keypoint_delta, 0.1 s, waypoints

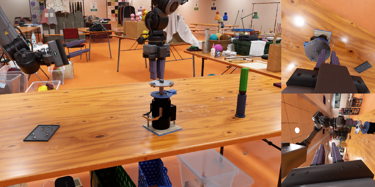R -212 121 1027, 93 -24 28, 29 94 -15, 24. L 60 240 1035, 1 100 -1, -85 0 -53, 20. Base. Camera 1236, 0 29 96, 100 1 0

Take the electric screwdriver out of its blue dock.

R500500501500500499500501499 L511491505495500498505499504 B500500500
